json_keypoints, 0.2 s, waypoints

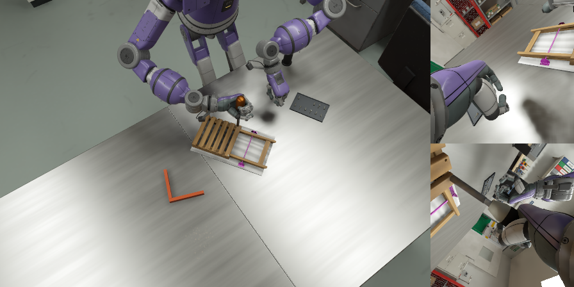R 475 -183 164, 96 26 -5, -26 96 -6, 0, tips 35 63 103, 20 36 70, 5 36 69, -9 32 64. L 413 -20 62, -1 -1 -100, -100 0 1, 3, tips 18 -34 106, 18 -60 107, 6 -44 74, -10 -40 66. Base. Camera 899 -590 1100, -39 22 -89, 55 84 -3
{"right": {"points": [359.2, -214.2, 170.0, 477.6, -192.8, 164.5, 472.3, -173.5, 163.2], "thumb": [35.3, 62.7, 103.0], "index": [20.0, 36.4, 69.6], "middle": [5.1, 35.6, 69.1], "ring": [-9.0, 31.8, 64.0]}, "left": {"points": [413.3, -19.2, 182.1, 401.3, -20.0, 62.2, 423.8, -19.9, 62.1], "thumb": [18.0, -34.2, 105.9], "index": [18.3, -59.9, 107.5], "middle": [6.1, -43.6, 73.8], "ring": [-9.9, -40.2, 65.5]}, "base": [0.0, 0.0, 0.000]}

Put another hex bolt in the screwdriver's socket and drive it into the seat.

{"right": {"points": [358.2, -213.6, 165.5, 476.7, -192.5, 160.6, 471.5, -173.2, 159.5], "thumb": [34.6, 65.4, 101.4], "index": [20.7, 45.6, 55.8], "middle": [5.5, 45.1, 56.7], "ring": [-10.1, 43.6, 53.4]}, "left": {"points": [413.6, -19.3, 182.0, 401.6, -20.1, 62.1, 424.0, -20.0, 62.0], "thumb": [18.1, -34.8, 105.9], "index": [18.2, -59.7, 107.4], "middle": [6.3, -43.8, 73.5], "ring": [-9.9, -40.6, 64.9]}}
